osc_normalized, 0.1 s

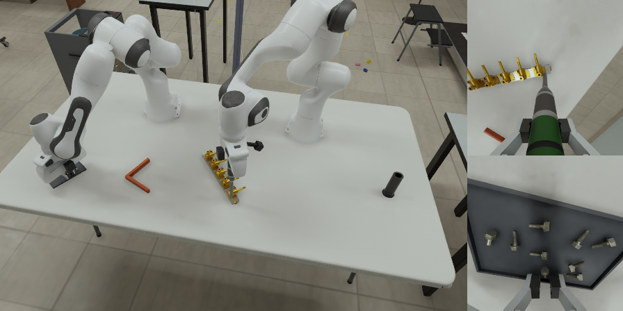R 531 -595 18, 6 9 -99, -94 35 -3, 12. L 518 90 217, 0 0 -100, 90 43 0, 31. Camera 1295 226 1075, -69 -12 -72, -19 98 2

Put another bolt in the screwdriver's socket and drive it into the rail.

[0.000, 0.000, 0.000, 0.000, 0.000, 0.000, 1.00, 0.000, 0.000, 0.000, 0.000, 0.000, 0.000, 0.99]
